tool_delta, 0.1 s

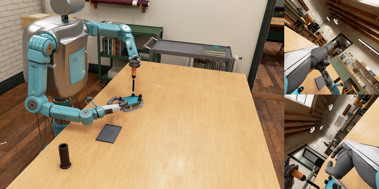R -86 643 1218, 42 -19 89, 91 -1 -43, 5, tips 18 33 106, 18 61 108, 6 43 74. L -70 505 1394, -64 -11 -76, -77 4 64, 0, tips 64 -96 80, 22 -37 61, 5 -35 58. Base. Camera 783, 2 45 89, 100 -4 0

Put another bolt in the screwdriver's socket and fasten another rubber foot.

R500500500500500500501t500500500i500500500m500500499 L495503497500500500500t500500500i500497497m501495497
